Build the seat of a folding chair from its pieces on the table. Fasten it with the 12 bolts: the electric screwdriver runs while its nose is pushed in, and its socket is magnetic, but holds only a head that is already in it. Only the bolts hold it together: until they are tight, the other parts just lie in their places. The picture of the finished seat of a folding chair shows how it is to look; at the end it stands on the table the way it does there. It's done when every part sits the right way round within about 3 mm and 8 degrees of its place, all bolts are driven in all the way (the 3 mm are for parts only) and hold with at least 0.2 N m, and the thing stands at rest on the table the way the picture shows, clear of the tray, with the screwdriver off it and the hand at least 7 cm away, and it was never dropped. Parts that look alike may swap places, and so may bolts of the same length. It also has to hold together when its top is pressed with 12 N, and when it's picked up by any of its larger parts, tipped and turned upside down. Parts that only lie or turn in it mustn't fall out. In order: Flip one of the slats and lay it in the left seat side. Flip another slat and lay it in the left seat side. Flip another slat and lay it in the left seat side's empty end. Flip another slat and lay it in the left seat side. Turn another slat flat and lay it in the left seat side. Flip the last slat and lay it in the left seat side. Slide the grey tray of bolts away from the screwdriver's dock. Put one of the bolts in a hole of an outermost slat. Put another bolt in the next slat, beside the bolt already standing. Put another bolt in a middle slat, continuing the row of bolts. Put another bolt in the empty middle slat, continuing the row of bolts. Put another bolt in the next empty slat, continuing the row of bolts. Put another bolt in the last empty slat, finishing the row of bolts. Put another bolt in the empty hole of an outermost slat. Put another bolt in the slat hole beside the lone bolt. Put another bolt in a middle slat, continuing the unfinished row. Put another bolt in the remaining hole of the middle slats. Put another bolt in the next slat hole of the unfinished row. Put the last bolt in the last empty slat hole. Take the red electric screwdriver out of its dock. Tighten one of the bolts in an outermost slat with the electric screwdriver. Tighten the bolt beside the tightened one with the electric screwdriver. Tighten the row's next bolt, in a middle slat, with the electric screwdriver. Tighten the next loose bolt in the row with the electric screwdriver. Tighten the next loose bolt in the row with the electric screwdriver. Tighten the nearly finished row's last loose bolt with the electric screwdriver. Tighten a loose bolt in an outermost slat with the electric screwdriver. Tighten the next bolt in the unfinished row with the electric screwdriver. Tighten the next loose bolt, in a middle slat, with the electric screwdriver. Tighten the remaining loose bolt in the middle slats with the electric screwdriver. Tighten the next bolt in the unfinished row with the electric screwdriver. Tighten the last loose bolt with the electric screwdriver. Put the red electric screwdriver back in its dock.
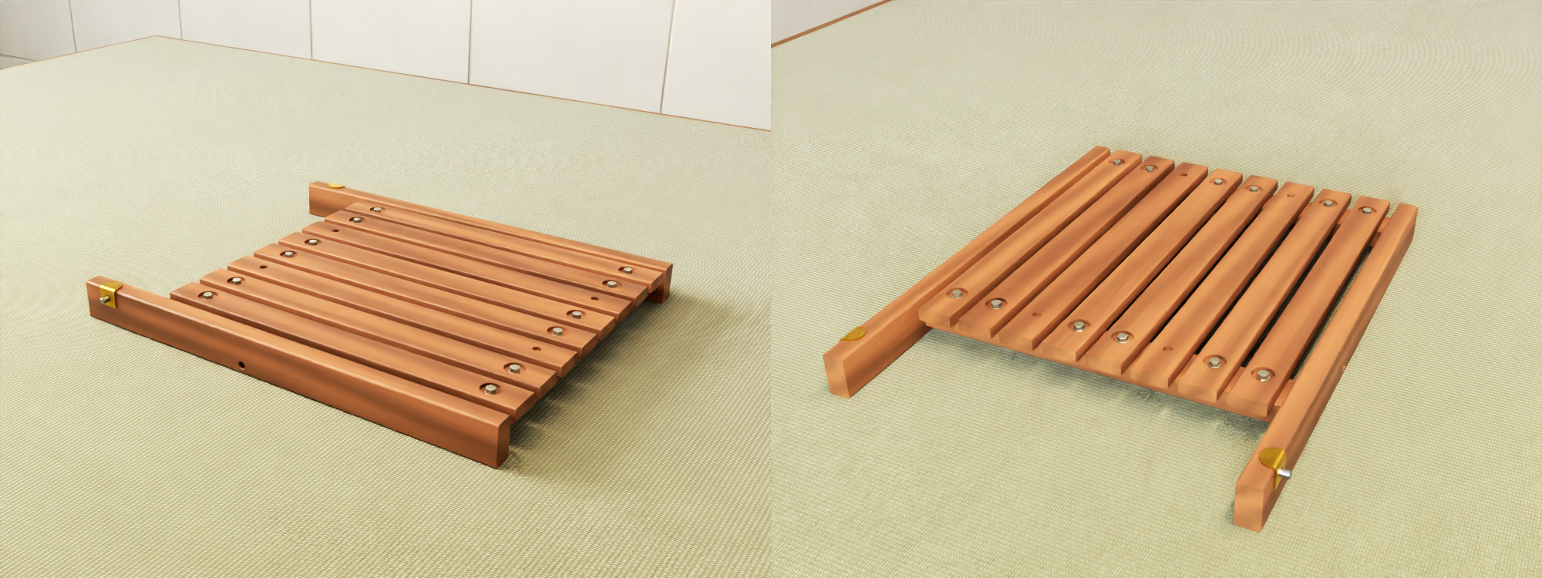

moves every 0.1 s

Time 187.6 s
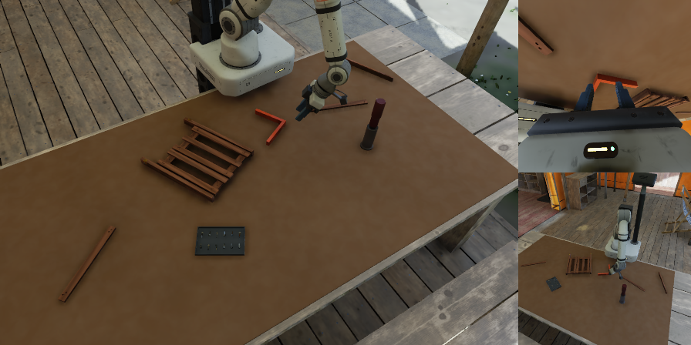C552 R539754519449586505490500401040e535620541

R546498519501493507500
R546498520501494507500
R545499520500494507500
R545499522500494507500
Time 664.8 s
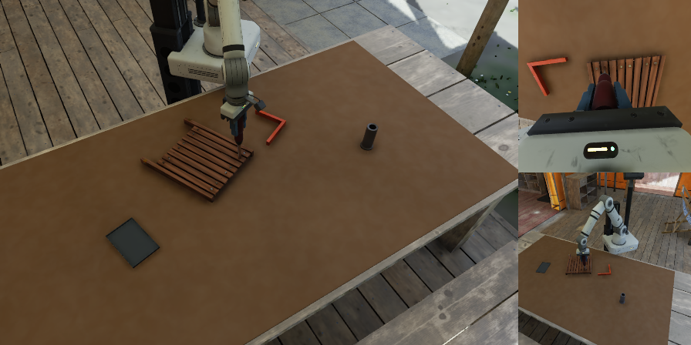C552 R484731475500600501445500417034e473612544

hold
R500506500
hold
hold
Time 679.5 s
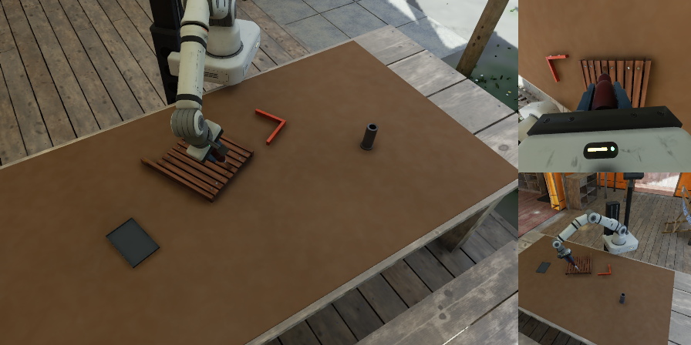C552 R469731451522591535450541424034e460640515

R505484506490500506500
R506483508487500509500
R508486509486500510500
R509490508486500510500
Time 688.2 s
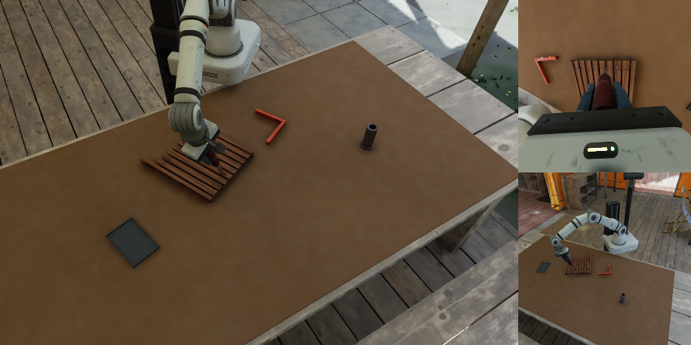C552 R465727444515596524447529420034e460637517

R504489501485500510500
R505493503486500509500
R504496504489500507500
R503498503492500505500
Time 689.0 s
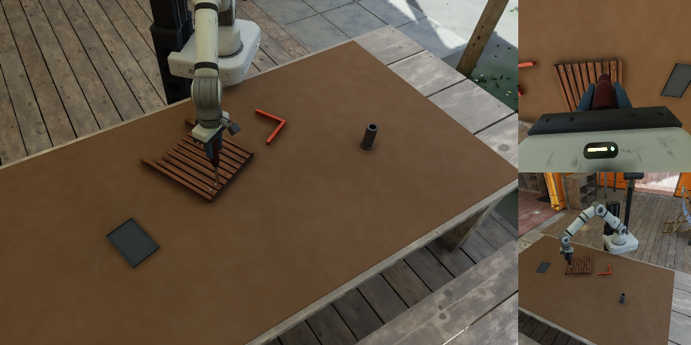C552 R467724445500600501445500416034e466624528

hold
hold
hold
hold
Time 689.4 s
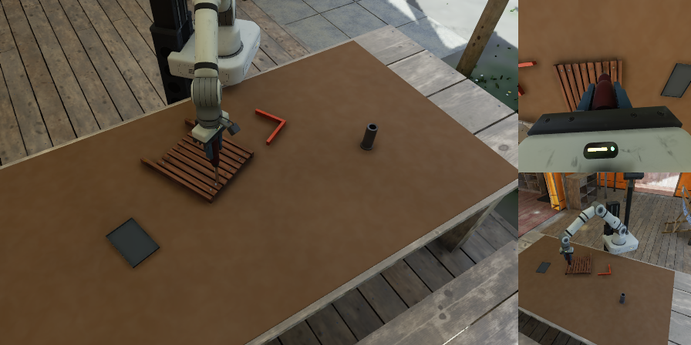C552 R467725445500600501445501417034e465624528

hold
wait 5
R499499501
R496501500
R494504500
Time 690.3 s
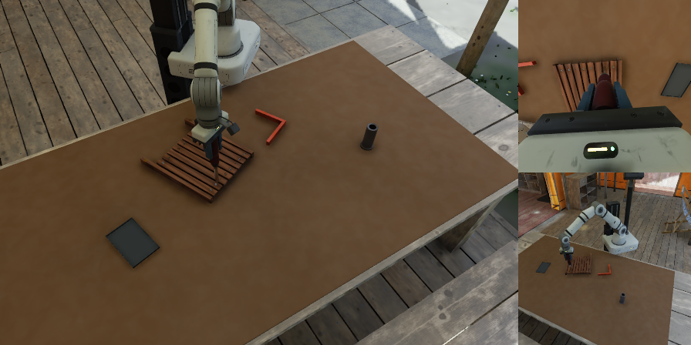C552 R466725445500600501445501417034e465624528

R495505500
R498505500
R500504500
R500504500
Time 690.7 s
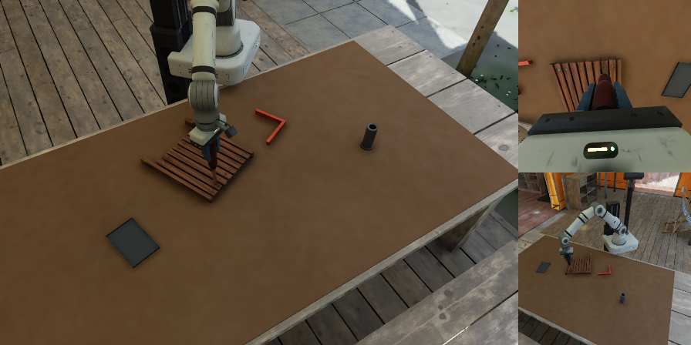C552 R465727445500600501445501417034e465625527

R500503500
R500502500
R501503500
R500504501
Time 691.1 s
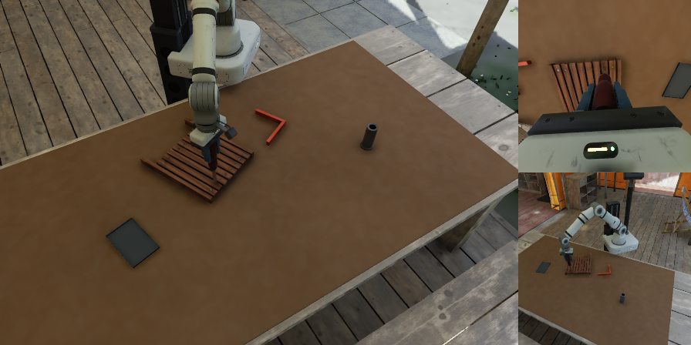C552 R465728445500600501445500417034e465625526

R500506501
R500506500
R500506500
R500506501
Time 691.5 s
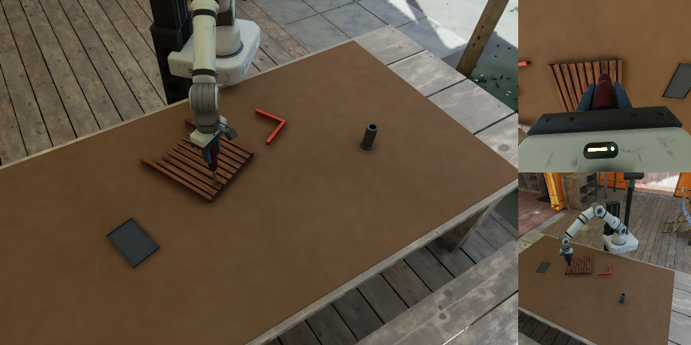C552 R465730445500600501445501417034e465626526

hold
hold
hold
R500504500
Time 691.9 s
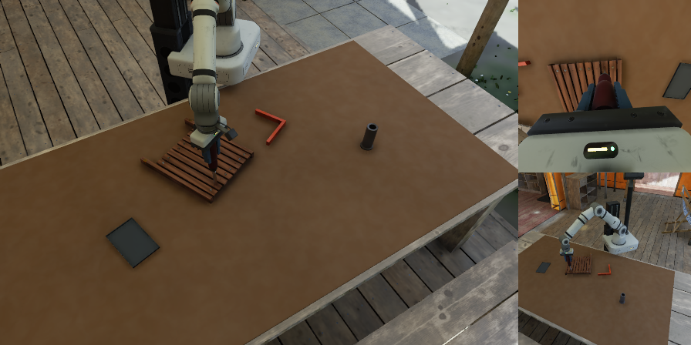C552 R465730445500600501445500417034e465626526

hold
R500505500
R500506500
R500506500
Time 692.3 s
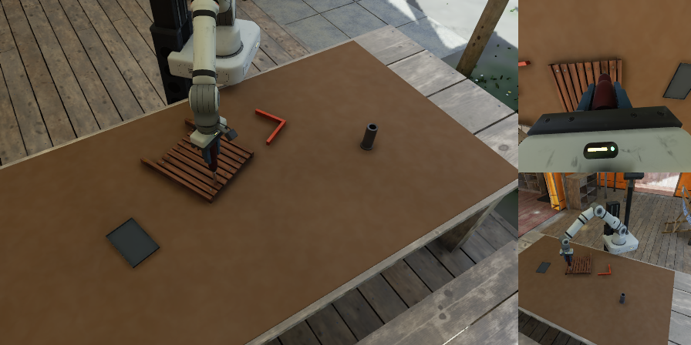C552 R465730445500600501445501417034e465626526

R500506500
hold
R500506500
R500507500
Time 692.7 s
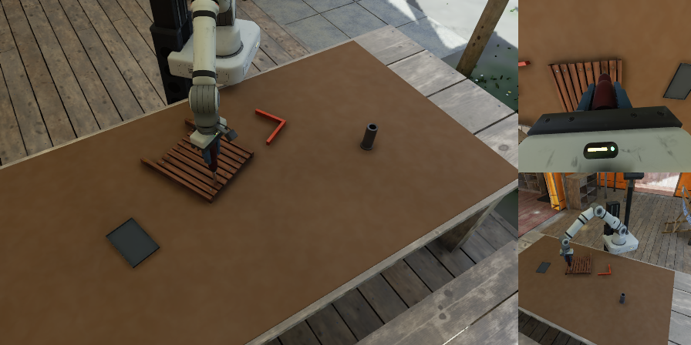C552 R465730445500600501445501417034e465626526

hold
hold
hold
hold
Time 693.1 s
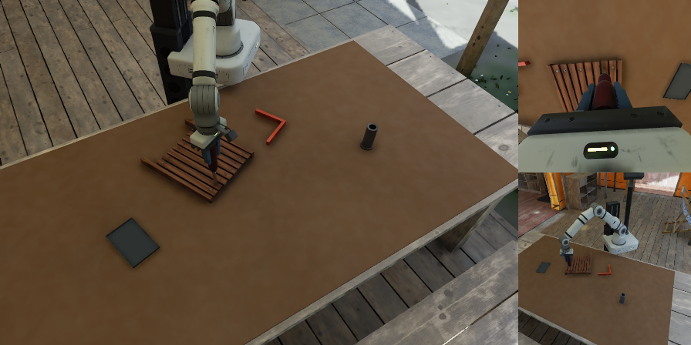C552 R465731445500600501445501417034e465626525

R500507500
hold
hold
R500507500
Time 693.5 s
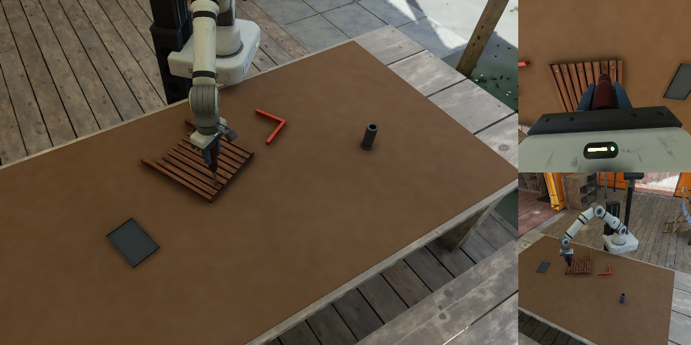C552 R465731445500600501445501417034e465626525

hold
hold
hold
R500507500
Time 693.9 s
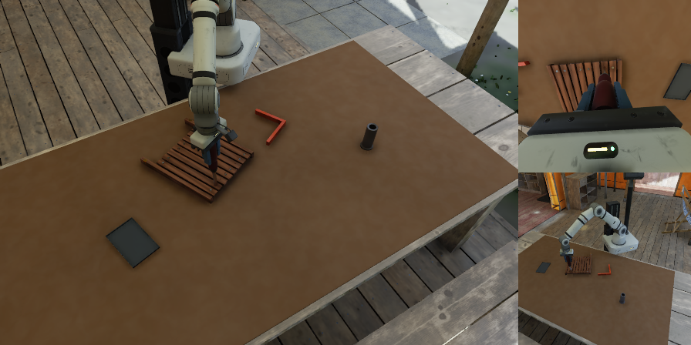C552 R465731445500600501445501417034e465627525

hold
hold
hold
R500507500
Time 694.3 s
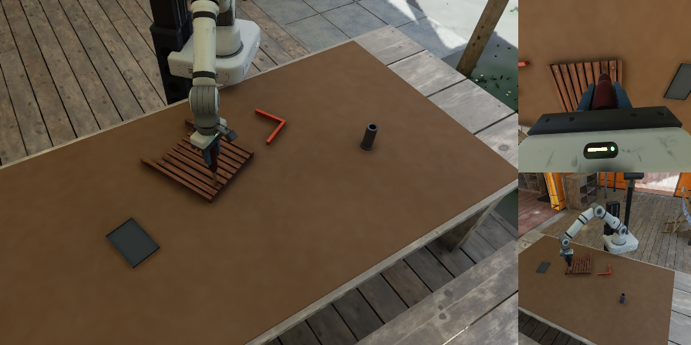C552 R465731445500600501445501417034e465627525

hold
hold
hold
R500507500
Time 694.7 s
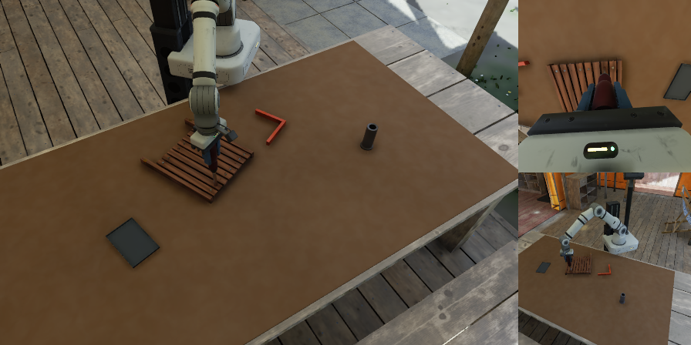C552 R465731445500600501446501416034e465627525

hold
hold
hold
hold
R501507501499500501500
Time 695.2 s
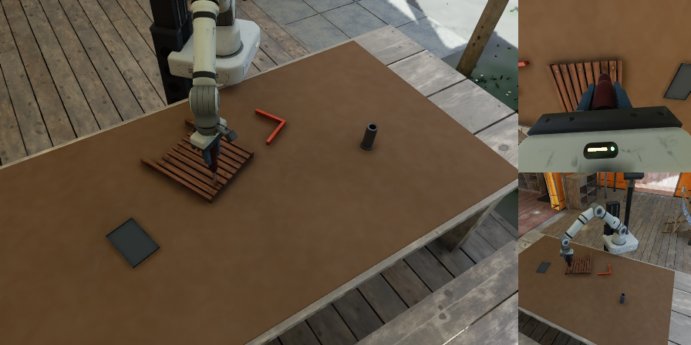C552 R465731445500600501445501416034e465627525

R504504505496500503500
R508500510492500505500
R511500516488500508500
R513502519486500509500
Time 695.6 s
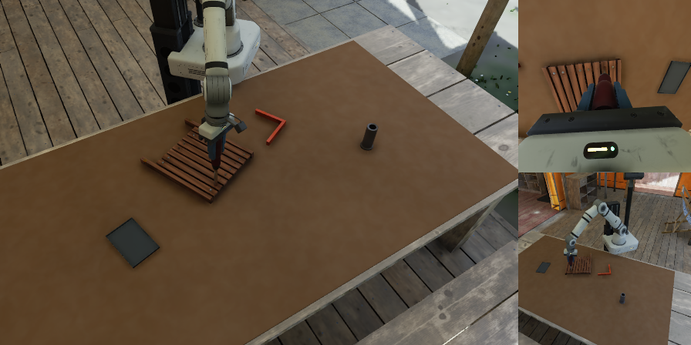C552 R468731449492599489445487417034e468620532

R514504520485500509500
R514505520486500509500
R511505517489500507500
R508502513493500504500
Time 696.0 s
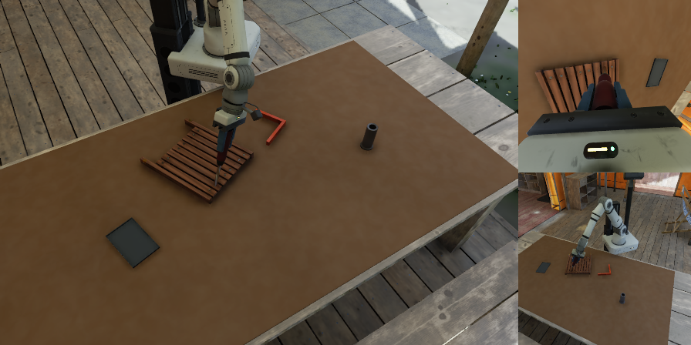C552 R473733457476591466450459424034e474614541

R503498506
R499492499502500499500
R493486487506500496500
R487483478510500493500
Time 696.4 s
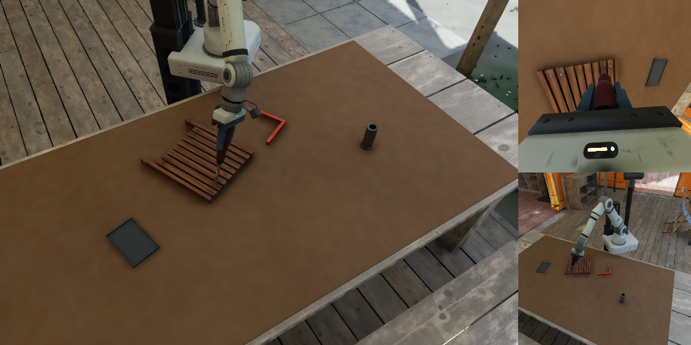C552 R472729455480593471448464422034e474613542

R484484473513500491500
R483487471515500490500
R485491473515499490500
R486495475513499491500
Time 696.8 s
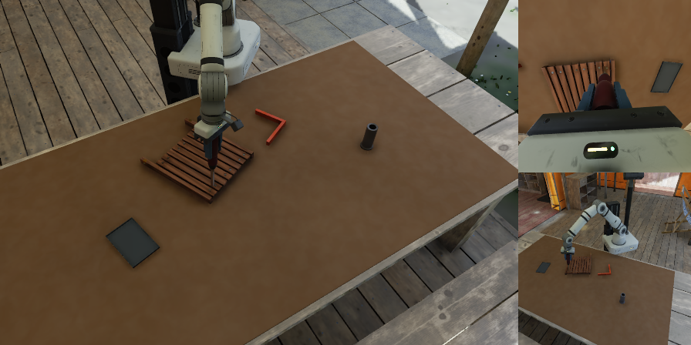C552 R466724443494600492445490417034e467621532

R490498481509500493500
R494499488506500496500
R497499495503500498500
hold
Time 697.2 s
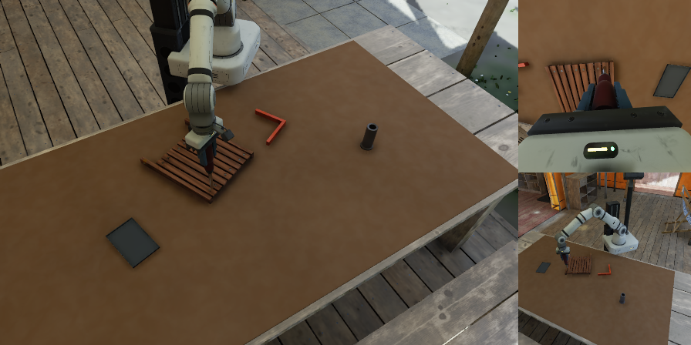C552 R463724439500600500445500417034e464628524

hold
hold
hold
hold
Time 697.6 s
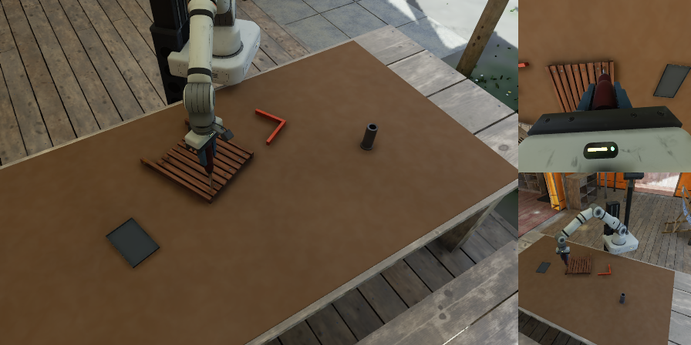C552 R463724439500600500445500417034e464628524

R500499500
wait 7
R499500500
R496502501
R493505503
R494506503
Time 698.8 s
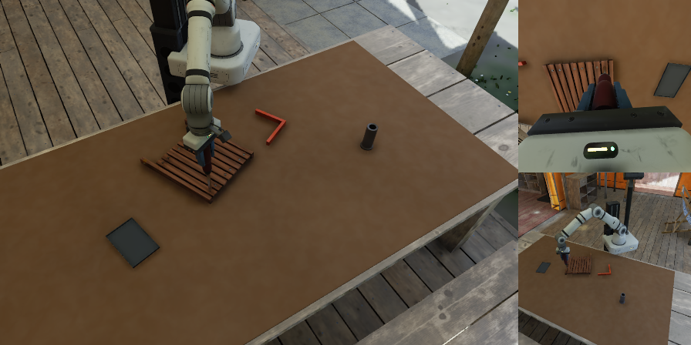C552 R461726439500600500445500417034e463628524

R498506502
R500505500
R501503500
R500502500
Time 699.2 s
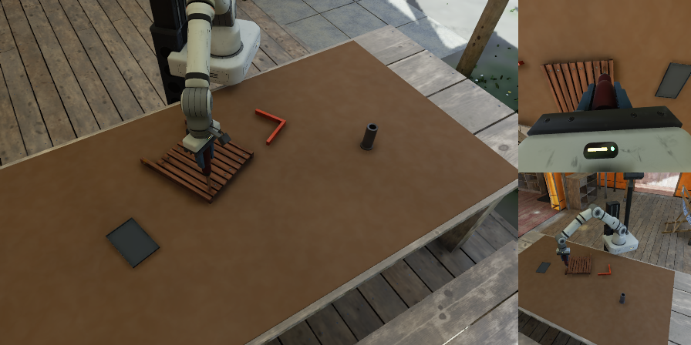C552 R461728440500600500445500417034e463629523

R500503500
R500504500
R500505500
R500504501
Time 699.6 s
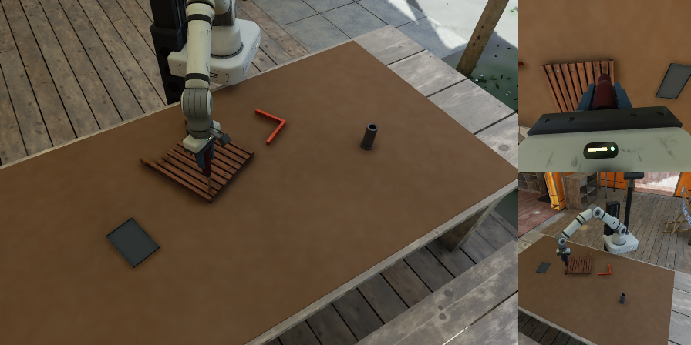C552 R461729440500600500445500417034e463629523

R500506500
R500506500
R500506500
hold
